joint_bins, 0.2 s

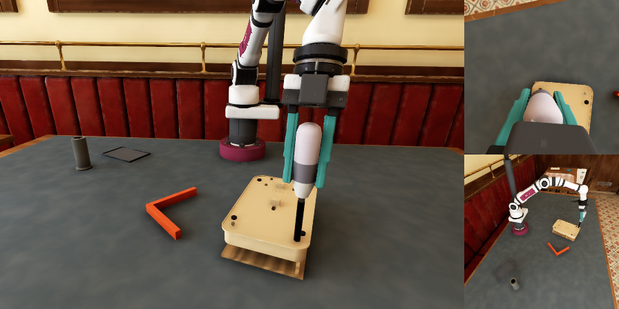R joints -13 48 60 -27 70 14, 565 96 178, 24 -7 -97, -30 -95 -1, 33. Camera 898 12 334, -93 -5 -35, -6 100 1

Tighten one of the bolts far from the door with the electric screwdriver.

128 128 128 128 128 129 0
